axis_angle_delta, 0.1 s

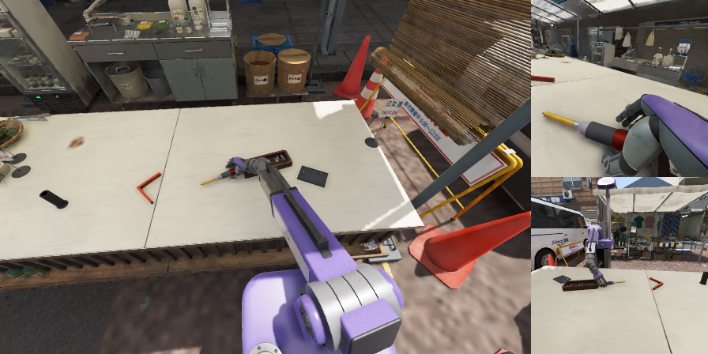R 711 291 781, -3 57 -82, 91 35 21, 55, tips 16 12 121, 21 82 123, 4 82 123, -12 83 119, -27 83 106. Base. Head -5 54. Camera 29 165 1653, 58 -5 -81, -9 -100 0

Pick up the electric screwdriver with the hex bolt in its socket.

position: 0.0 0.0 -0.1; gripper: 5.8; thumb: -0.1 -0.3 0.0; index: 0.0 0.0 0.0; middle: 0.0 0.0 0.0; ring: 0.0 0.0 0.0; little: 0.0 0.0 0.0
base: 0.0 0.0 0.0
